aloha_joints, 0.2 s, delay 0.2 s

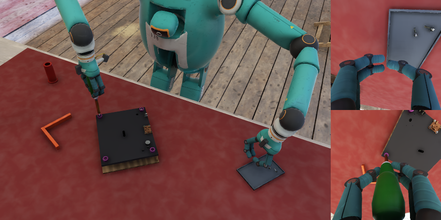R joints 114 45 -105 85 112 -68 -16, 523 -110 195, 1 0 -100, 33 94 1, 19, tips 0 -18 145, 12 19 146, -12 16 146. L joints 34 78 -37 73 -76 70 49, 437 501 41, 9 -31 -95, 57 79 -21, 4, tips 0 11 129, 12 -10 131, -12 -10 130. Torso joints 475. Base. Camera 1147 494 918, -64 -31 -70, -44 90 1
[0.600, 1.367, -0.651, 1.274, -1.330, 1.213, 0.857, 0.03, 0.000, 0.011, 0.129, 0.012, -0.010, 0.131, -0.012, -0.010, 0.130, 1.983, 0.792, -1.838, 1.476, 1.957, -1.188, -0.280, 0.15, 0.000, -0.018, 0.145, 0.012, 0.019, 0.146, -0.012, 0.016, 0.146, 0.475, 0.000, 0.000, 0.000]

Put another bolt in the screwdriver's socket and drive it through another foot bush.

[0.740, 1.342, -0.805, 1.198, -1.611, 1.255, 1.356, 0.04, 0.000, 0.012, 0.129, 0.012, -0.011, 0.131, -0.012, -0.010, 0.131, 1.986, 0.789, -1.848, 1.482, 1.954, -1.178, -0.277, 0.03, 0.000, 0.004, 0.135, 0.012, -0.002, 0.137, -0.012, 0.000, 0.139, 0.475, 0.000, 0.000, 0.000]
